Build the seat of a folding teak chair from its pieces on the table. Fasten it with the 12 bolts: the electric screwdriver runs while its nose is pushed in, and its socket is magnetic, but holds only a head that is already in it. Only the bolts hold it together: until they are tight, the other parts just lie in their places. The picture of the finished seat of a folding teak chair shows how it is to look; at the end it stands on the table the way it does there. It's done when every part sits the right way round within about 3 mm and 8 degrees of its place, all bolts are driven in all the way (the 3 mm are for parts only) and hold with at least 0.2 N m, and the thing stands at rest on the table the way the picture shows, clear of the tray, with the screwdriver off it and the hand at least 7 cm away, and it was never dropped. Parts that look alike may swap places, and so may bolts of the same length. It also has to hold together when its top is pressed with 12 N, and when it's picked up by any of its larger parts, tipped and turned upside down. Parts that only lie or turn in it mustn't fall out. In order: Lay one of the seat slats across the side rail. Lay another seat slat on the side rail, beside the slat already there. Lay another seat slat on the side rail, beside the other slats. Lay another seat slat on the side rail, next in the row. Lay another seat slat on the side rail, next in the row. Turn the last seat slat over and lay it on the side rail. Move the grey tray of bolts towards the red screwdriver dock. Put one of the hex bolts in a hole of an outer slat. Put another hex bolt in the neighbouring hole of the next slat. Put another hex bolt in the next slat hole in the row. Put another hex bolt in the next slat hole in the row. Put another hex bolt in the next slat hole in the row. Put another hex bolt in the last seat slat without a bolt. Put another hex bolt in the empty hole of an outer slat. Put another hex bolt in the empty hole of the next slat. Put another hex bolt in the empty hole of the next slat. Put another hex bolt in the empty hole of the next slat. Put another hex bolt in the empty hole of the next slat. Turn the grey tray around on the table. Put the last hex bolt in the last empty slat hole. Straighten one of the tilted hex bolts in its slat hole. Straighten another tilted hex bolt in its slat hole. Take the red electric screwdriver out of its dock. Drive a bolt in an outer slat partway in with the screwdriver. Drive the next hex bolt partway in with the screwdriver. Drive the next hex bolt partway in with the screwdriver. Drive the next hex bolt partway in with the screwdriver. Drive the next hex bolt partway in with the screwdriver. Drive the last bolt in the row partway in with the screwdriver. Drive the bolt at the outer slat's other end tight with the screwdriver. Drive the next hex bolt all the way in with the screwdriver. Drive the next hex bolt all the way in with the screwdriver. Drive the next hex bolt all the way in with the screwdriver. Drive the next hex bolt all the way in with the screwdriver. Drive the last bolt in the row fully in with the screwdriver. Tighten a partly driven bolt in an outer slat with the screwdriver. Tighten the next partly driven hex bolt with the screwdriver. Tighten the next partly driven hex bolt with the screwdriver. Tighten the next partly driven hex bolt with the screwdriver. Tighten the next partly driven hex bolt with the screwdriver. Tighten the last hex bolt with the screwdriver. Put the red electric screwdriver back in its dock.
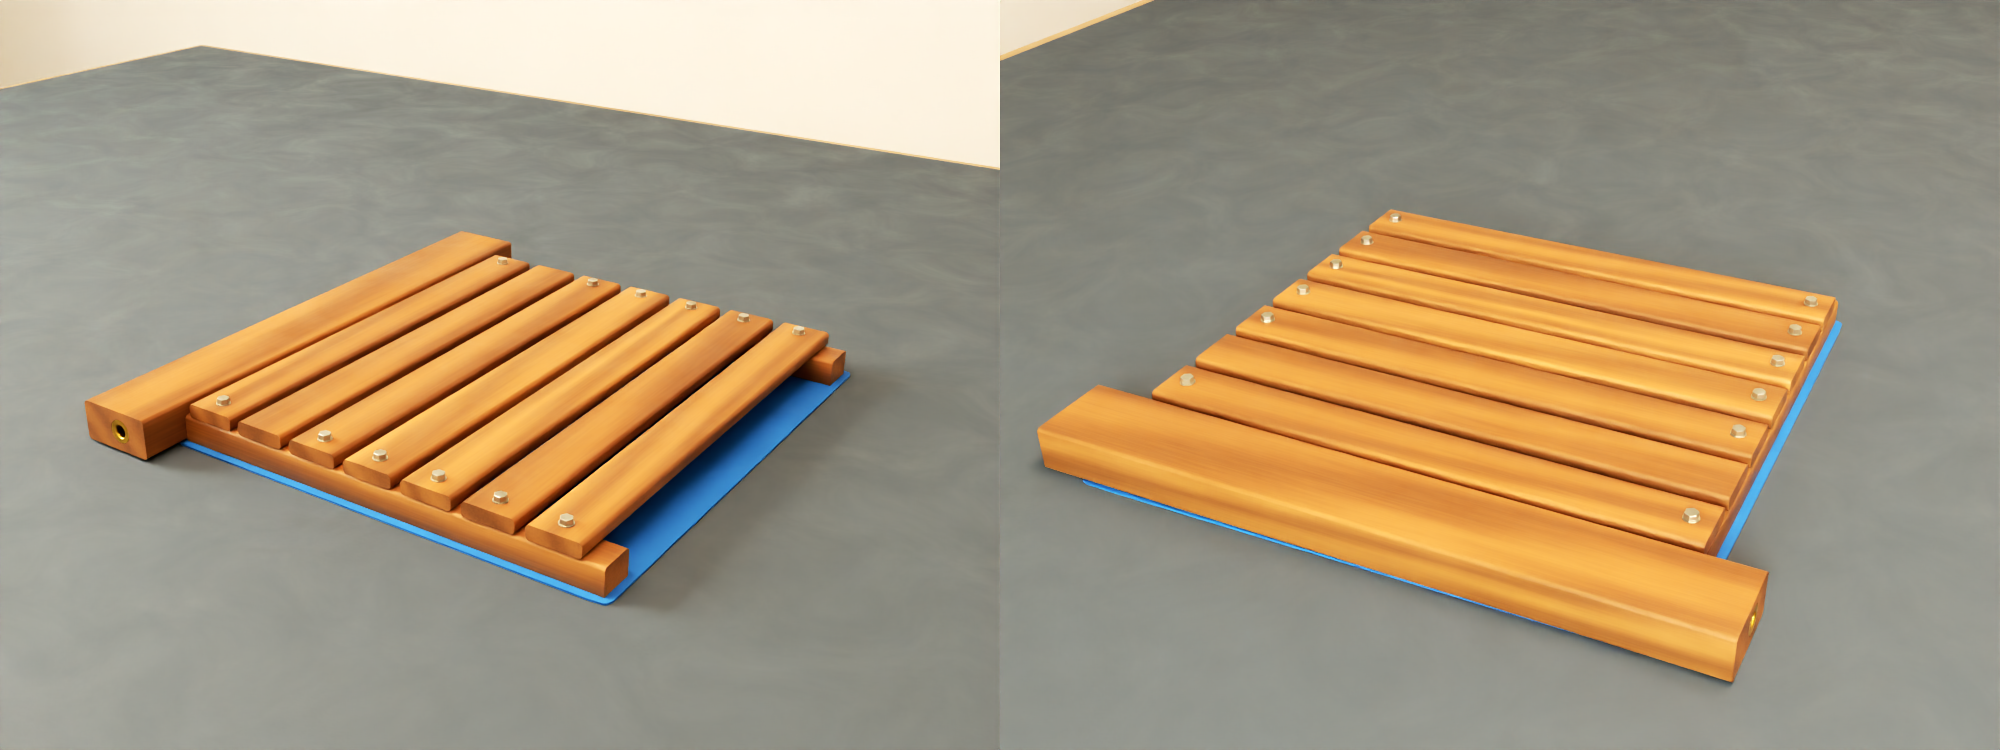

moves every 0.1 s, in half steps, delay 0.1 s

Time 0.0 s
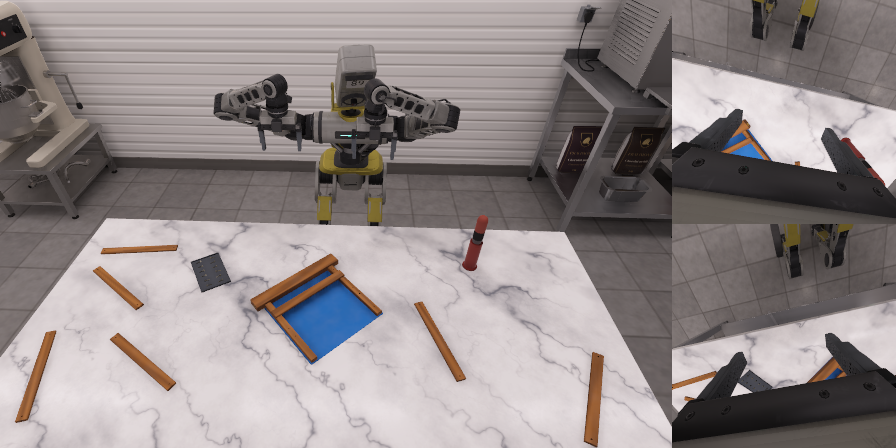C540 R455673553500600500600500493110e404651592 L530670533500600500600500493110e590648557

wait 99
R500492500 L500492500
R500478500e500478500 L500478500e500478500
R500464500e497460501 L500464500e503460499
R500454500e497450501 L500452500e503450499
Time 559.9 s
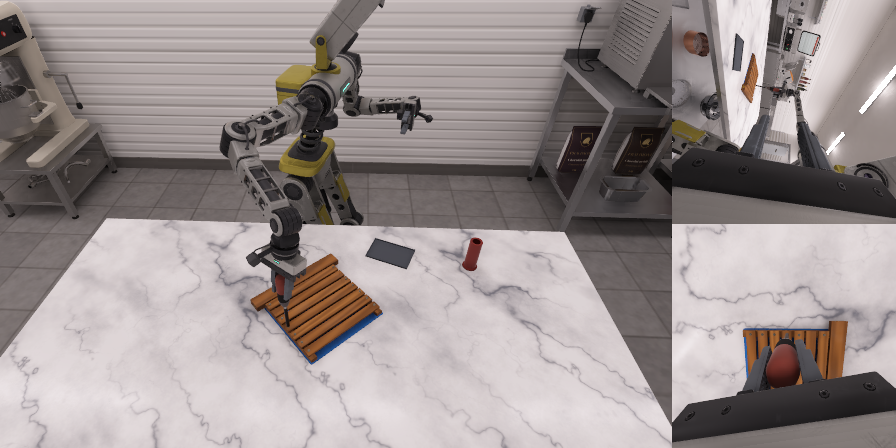C540 R463701420487598484422500563032e436628489 L567685613467499406500400501040e521699696

R477488529
R479502524
R488508514
R495506507
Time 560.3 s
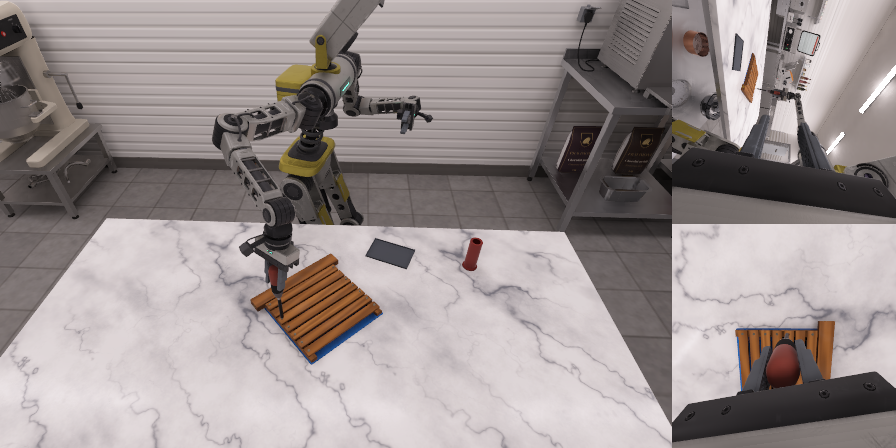C540 R459699425487598484422500563032e431625493 L567685613467499406500400501040e521699696

hold
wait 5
R500500500
R502504501
R502506501
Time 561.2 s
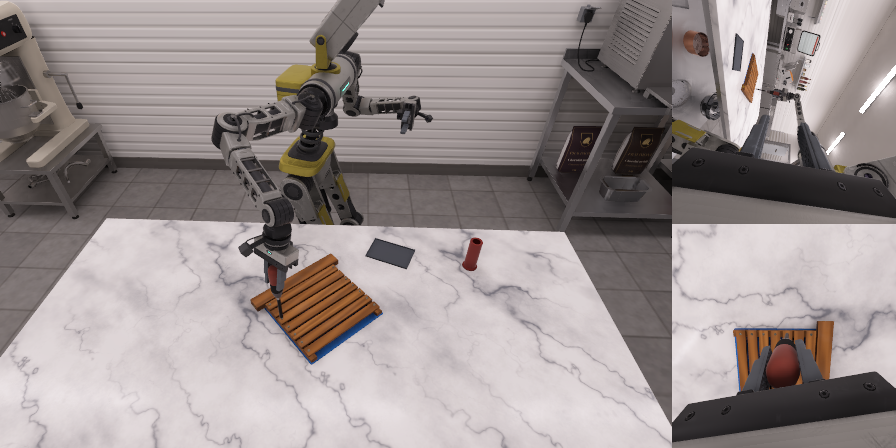C540 R459700426487598484422500563032e430625494 L567685613467499406500400501040e521699696

R502506501
R502504501
R499502502
hold
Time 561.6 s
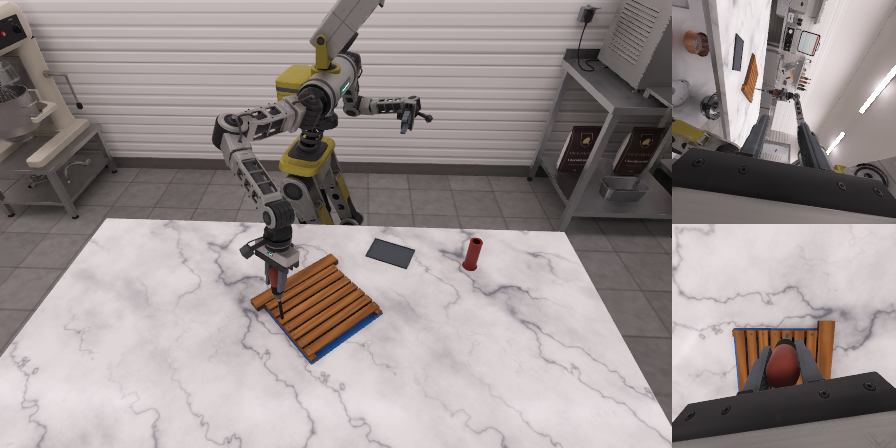C540 R459701426487598484422500563032e431625493 L567685613467499406500400501040e521699696

hold
R500500500
hold
hold
hold
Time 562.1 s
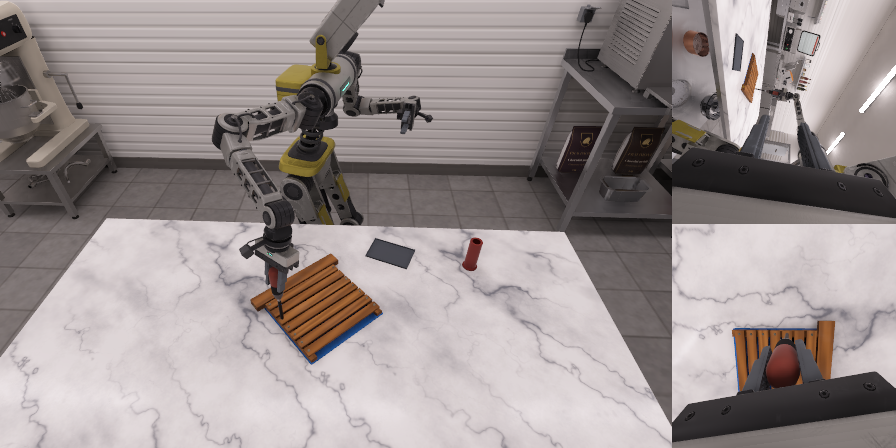C540 R459701426487598484422500563032e431625494 L567685613467499406500400501040e521699696

hold
R500504500
R500506500
R500508500
hold
R500508500
hold
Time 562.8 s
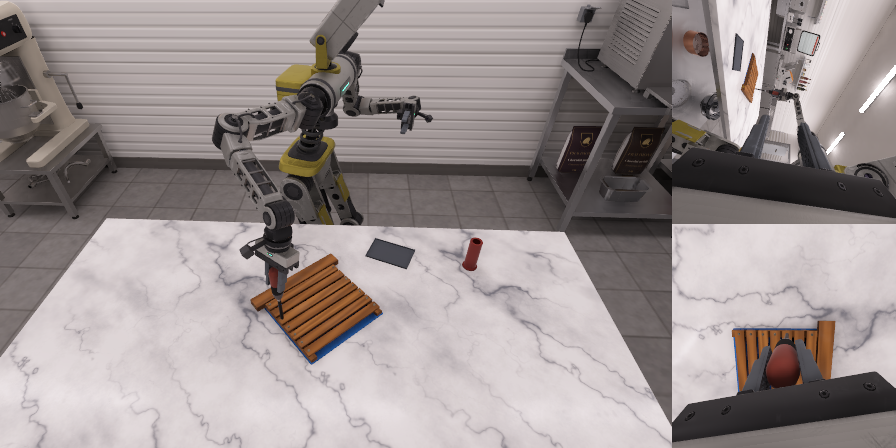C540 R459702426487598484422500563032e431625493 L567685613467499406500400501040e521699696

R500508500
hold
R500510500
hold
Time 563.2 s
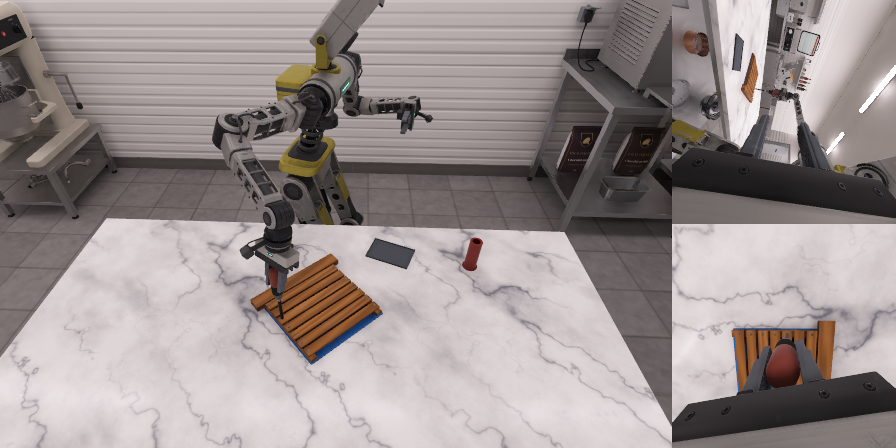C540 R459702426487598484422500563032e431625493 L567685613467499406500400501040e521699696

hold
hold
R500508500
R500510500
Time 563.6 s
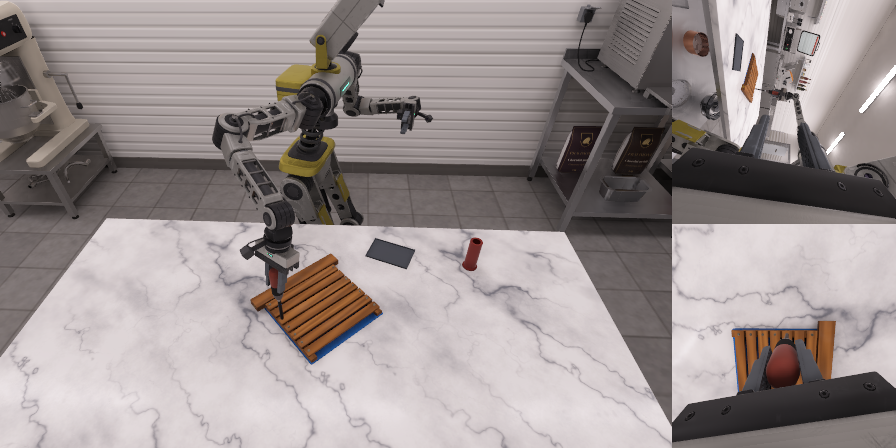C540 R459702426487598484422500563032e431625493 L567685613467499406500400501040e521699696

hold
hold
hold
hold
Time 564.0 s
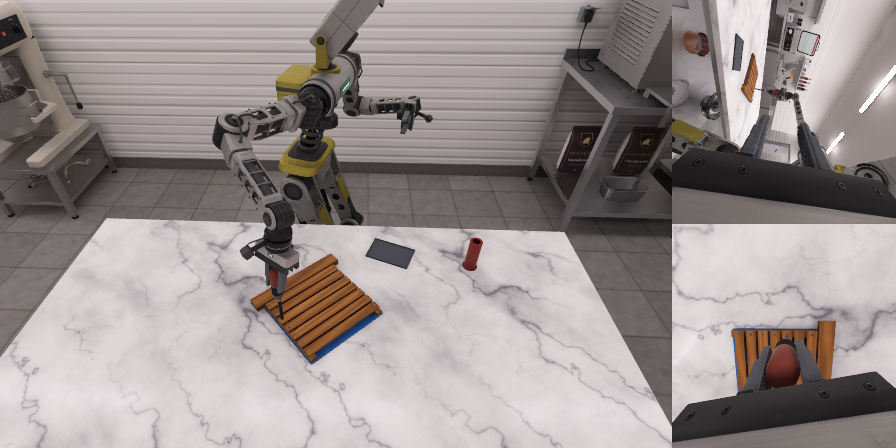C540 R459702426487598484422500563032e431625493 L567685613467499406500400501040e521699696

R500510500
hold
hold
hold
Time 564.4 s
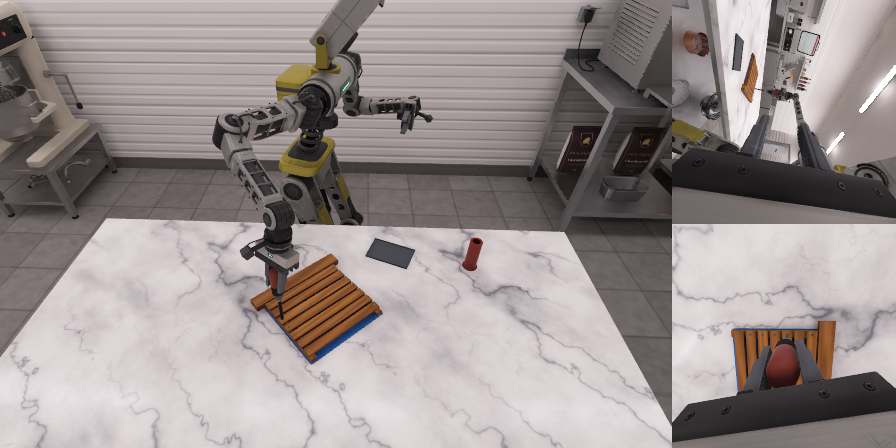C540 R459703426487598484422500563032e431625493 L567685613467499406500400501040e521699696

hold
hold
hold
hold
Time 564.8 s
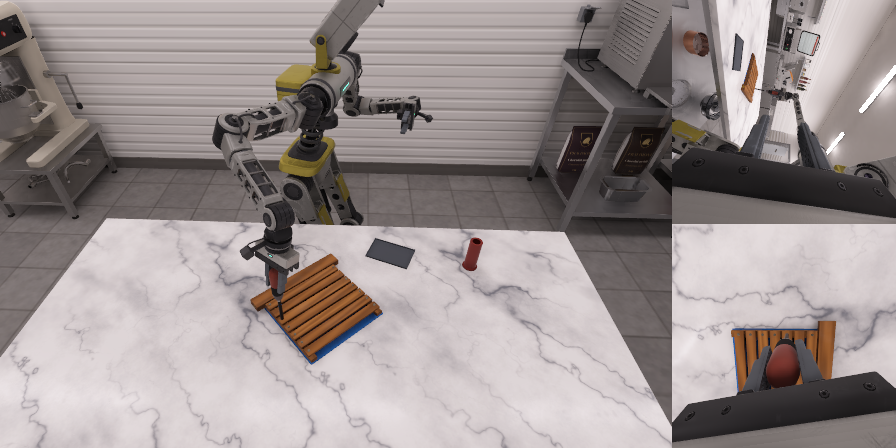C540 R459703426487598484422500563032e431625493 L567685613467499406500400501040e521699696

R500510500
hold
hold
hold
